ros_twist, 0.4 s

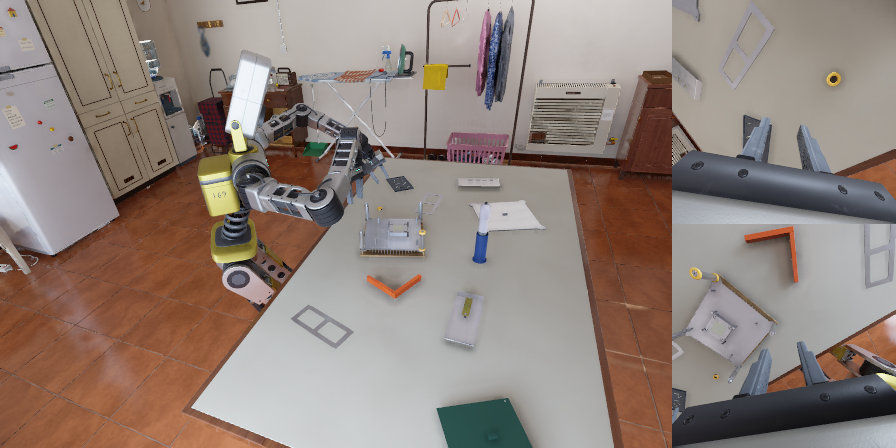R 370 -231 271, 0 0 -100, -86 -50 0, 37. L 611 177 120, 44 -3 -90, -88 15 -44, 39. Base. Camera 72 -1347 873, 17 84 -52, 96 -25 -9

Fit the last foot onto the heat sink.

right_twist: {linear: {x: 0.000, y: 0.000, z: 0.000}, angular: {x: 0.00, y: 0.00, z: 0.00}}
right_gripper: {position: 0.037}
left_twist: {linear: {x: 0.041, y: -0.045, z: -0.031}, angular: {x: 0.70, y: -0.35, z: -1.15}}
left_gripper: {position: 0.039}
cmd_vel: {linear: {x: 0.000, y: 0.000}, angular: {z: 0.000}}
